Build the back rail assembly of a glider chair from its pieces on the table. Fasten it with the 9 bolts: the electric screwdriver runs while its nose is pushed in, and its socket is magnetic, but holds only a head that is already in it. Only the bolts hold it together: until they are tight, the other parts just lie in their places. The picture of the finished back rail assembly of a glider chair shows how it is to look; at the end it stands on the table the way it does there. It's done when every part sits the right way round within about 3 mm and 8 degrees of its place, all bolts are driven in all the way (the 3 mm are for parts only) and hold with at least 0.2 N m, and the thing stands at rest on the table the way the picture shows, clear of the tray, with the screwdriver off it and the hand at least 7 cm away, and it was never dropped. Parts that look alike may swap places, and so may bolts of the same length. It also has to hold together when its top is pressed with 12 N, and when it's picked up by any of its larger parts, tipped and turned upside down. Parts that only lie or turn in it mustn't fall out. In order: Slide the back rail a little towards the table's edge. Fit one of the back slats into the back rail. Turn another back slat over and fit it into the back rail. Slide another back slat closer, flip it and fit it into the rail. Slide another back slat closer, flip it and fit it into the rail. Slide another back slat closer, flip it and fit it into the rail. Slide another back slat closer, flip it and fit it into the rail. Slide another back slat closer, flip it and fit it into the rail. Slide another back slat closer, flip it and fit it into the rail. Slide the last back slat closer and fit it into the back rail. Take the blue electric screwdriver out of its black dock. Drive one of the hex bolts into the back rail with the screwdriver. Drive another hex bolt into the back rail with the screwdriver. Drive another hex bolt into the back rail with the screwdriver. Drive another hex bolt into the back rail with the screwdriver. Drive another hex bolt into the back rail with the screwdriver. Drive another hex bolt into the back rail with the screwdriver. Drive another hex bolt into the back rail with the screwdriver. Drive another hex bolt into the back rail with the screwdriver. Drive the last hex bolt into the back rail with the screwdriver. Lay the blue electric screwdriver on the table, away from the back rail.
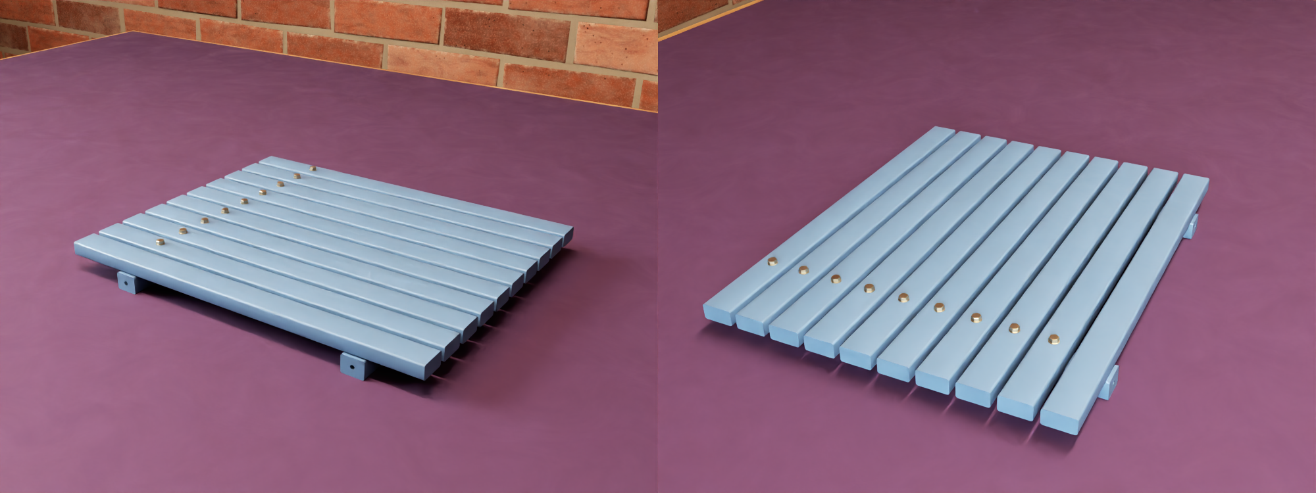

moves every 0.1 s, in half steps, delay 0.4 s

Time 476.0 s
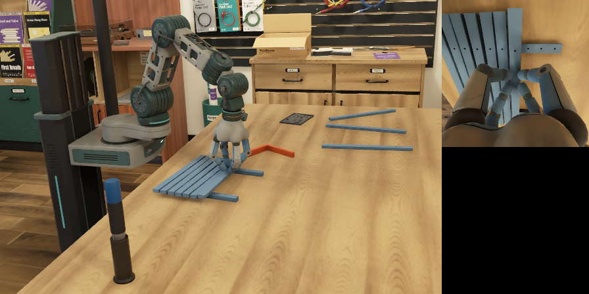C519 R498643638492599507532510406022t500479656i520500655m500520655r480500655e457541674

Rt500506497i489500494m500489494r512500494
R501500502t500505498i491500496m500492496r509500496
R501502502t500503499i493500497m500493497r507500497
R500504500i494500498m500495498r506500498
Rt500502499i495500498m500496498r505500498
Ri496500498r504500498
Rt500501499m500497498
Ri497500498
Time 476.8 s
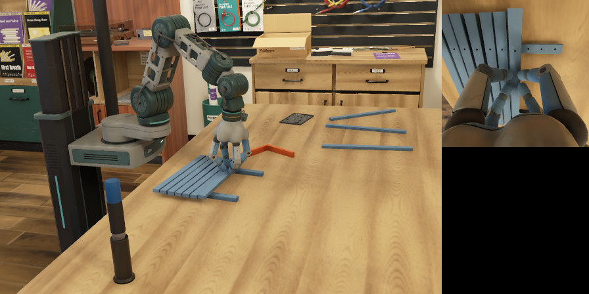C519 R498644638492599507532510406022t500479656i520500655m500520655r480500656e457541674

Rt500501500m500497499r503500499
Ri498500499
Rm500498499
hold
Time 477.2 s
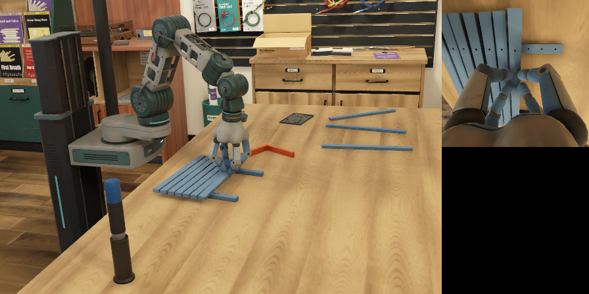C519 R498644638492599507532510406022t500479655i520500655m500520655r480500656e457541674

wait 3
Rt500499500i499500500m500499500r501500499
Ri501500501m500501501r499500500
Rt500498501i502500501m500502501
R500500500i503500501r498500501
Ri502500501
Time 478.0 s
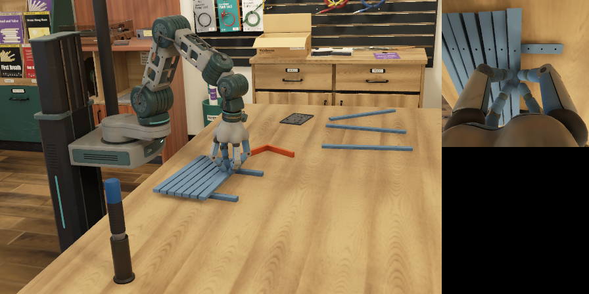C519 R498644638492599507532510406022t500479656i520500655m500520655r480500656e457541674

Rt500497500i504500501m500504501r496500501
Rt500495500i506500501m500506501r494500501
Rt500494501i507500501m500507502r493500501
Rm500505501
hold
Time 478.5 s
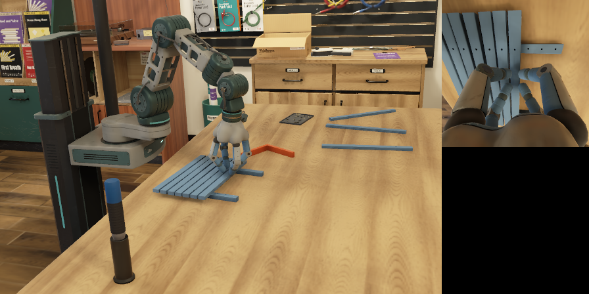C519 R498644638492599507532510406026t500477657i522500656m500522656r478500656e457541674

Rt500497500i503500500m500503500r497500500
Rm500503500
R500496500t500497500i503500500m500503500r497500500
R500494500
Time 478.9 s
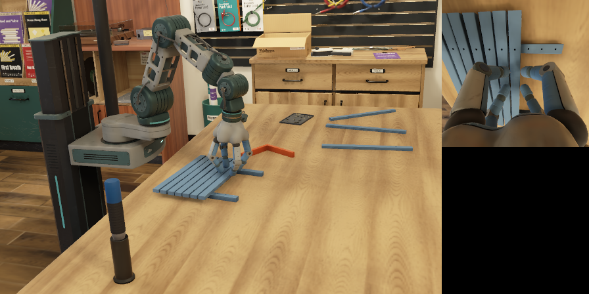C519 R498644638492599507532510406039t500471658i529500657m500529658r471500657e457541674

R500490500t500498500i503500500m500502500r497500500
R500486500i502500500r498500500
R499482503499500498500t500498500i502500500m500502500r498500500
R499476503499500496500
R497470503497500497500t500497500i502500500m500503500r498500500
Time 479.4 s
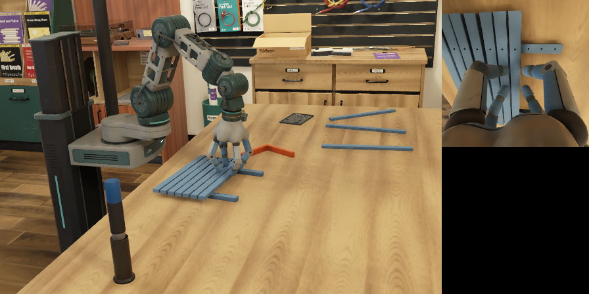C519 R498643638492599507532510406045t500468658i532500657m500532658r468500658e457541674

R495464504494500495500t500498500i502500500r498500500
R495460506494500494500t500497500i503500500m500503500r497500500
R495456504494500494500
R495460504494500495500t500498500i503500500m500503500r497500500
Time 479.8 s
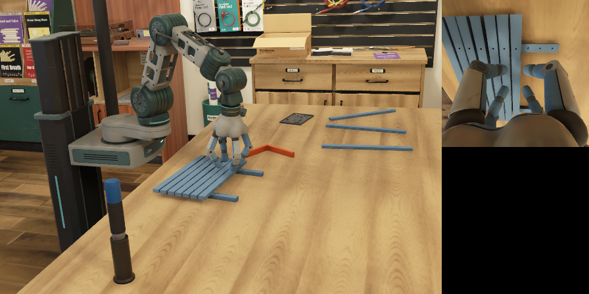C519 R497639639493600507533508406049t500466658i534500658m500534658r466500658e455540676

R495468506494500495500
R497478505497500497500
R498488501
hold
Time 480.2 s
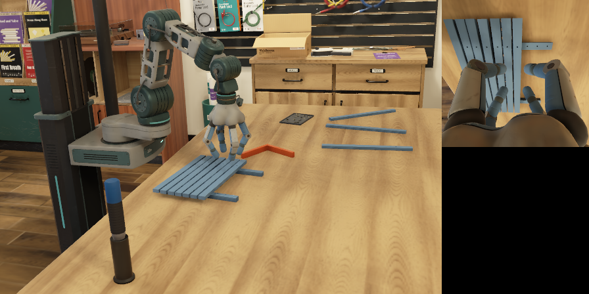C519 R497630639498600502533502406055t500463658i537500658m500537658r463500658e449537682

hold
hold
hold
hold
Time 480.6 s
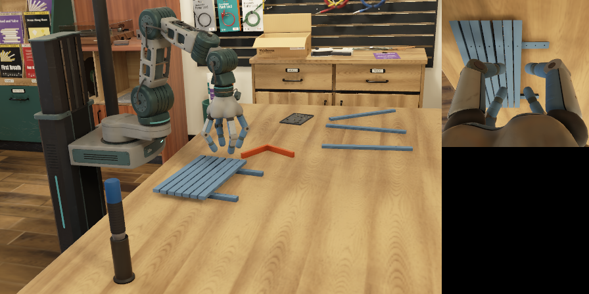C519 R496626640500600500533500406058t500462658i539500658m500539658r462500658e446535685

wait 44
R503500503499502498500
R512502511499506496500
R521502521498512494500
R530502530500518494500
R540502540499522490500t500499500
R548504548498526488500
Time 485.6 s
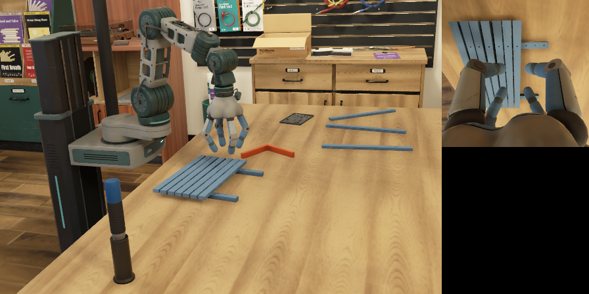C519 R497627640501600500532500405058t500462658i539500658m500539658r461500658e446535685

R555504556500530485500
R560504559500532485500
R562506558502534485500i501500500m500501500r499500500
R563506560501534483500
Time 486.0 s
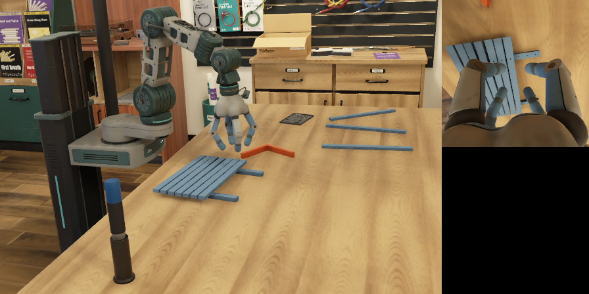C519 R504627647506600498518497402058t500461658i539500658m500539658r461500658e447535689

R561504561503534482500
R561502562503532482500
R561504561505532482500t500499500i501500500r499500500
R561506561505532482500
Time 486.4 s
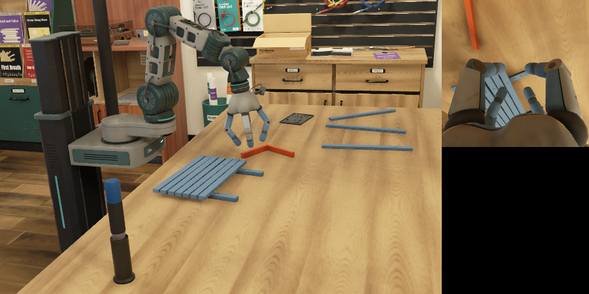C519 R517628659516599496494497400059t500461658i539500658m500539658r461500658e450535695

R561504561507532483500
R561504562507532483500
R561504561509532481500t500499500m500501500
R563504560509532481500
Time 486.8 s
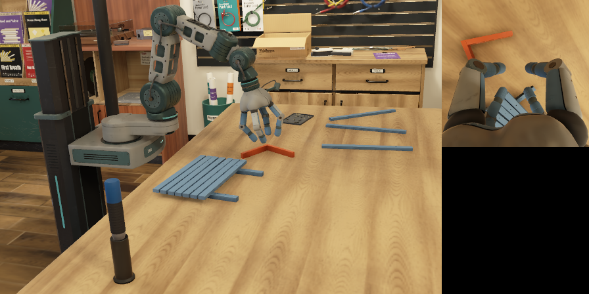C519 R530629672526596493470501405060t500461658i540500658m500540658r460500658e453535702

R562504558509532481500
R563504560509530482500
R561504561511530482500i501500500m500501500r499500500
R561504561512530479500
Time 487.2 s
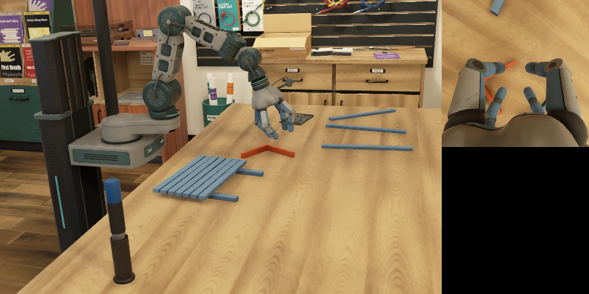C519 R544630685536593491449512415061t500460658i540500658m500540658r460500658e458536709

R562506556510528480500
R567510546509524481500
R570514530507518483500
R569516514505510484500
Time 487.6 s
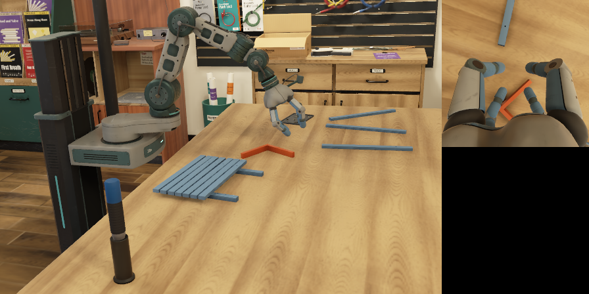C519 R557631698546588488433525430063t500459658i541500658m500541658r459500658e464538716

R567518500502506485500
R564518490498502488500
R561518487497500490500
R553516483497500490500
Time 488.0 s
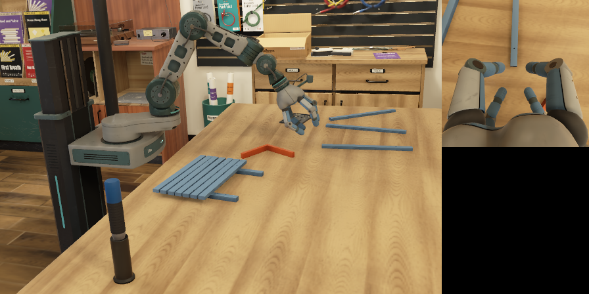C519 R572633706554583486427538444063t500459658i541500658m500541658r459500658e473542721

R546514486497500490500
R536512489498498492500
R527508492
R518506492499500496500
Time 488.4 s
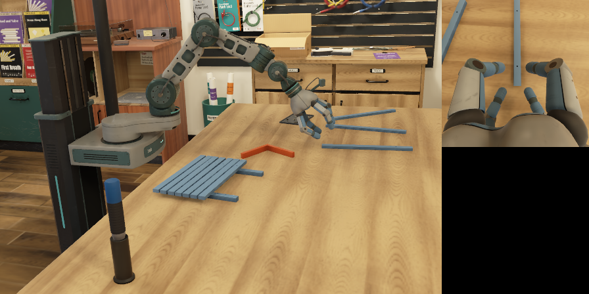C519 R585637705560578484429544445063t500459658i541500658m500541658r459500658e483549721

R513504496
R508502498
R505500496
hold
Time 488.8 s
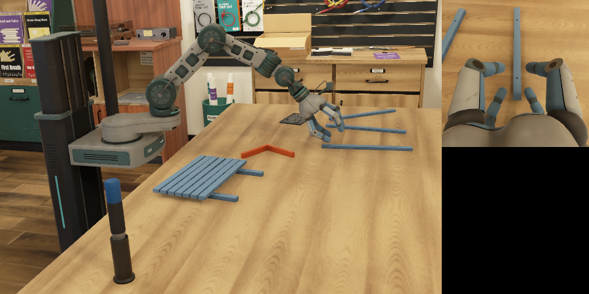C519 R593639703564575484431546444063t500459658i541500658m500541658r459500658e488554720

hold
hold
hold
hold
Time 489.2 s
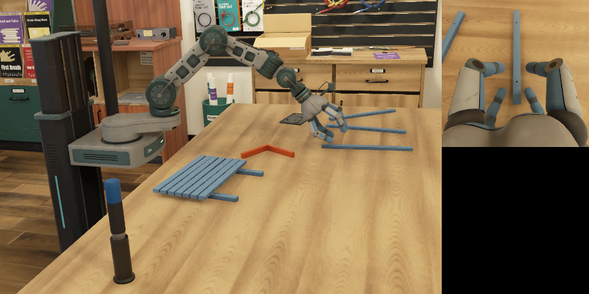C519 R594640702564575483431547444063t500459658i541500658m500541658r459500658e490555719

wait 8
R498502501
R495510497
R492518496
R492522496
R496520499
R497518499
R498518501t500503500i498500500m500498500r502500500
